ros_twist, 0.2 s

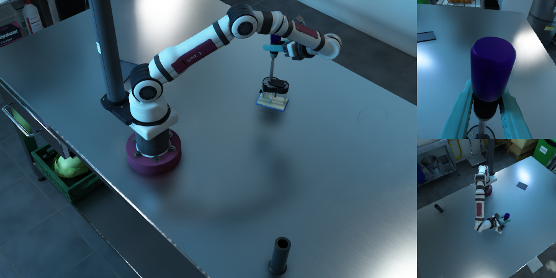R 453 -62 224, 8 88 -47, 100 -9 1, 29. Camera -563 -808 1102, 48 49 -73, 72 -70 1

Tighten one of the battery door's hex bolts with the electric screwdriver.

twist: {linear: {x: -0.003, y: -0.005, z: -0.002}, angular: {x: 0.00, y: 0.00, z: 0.00}}
gripper: {position: 0.000}
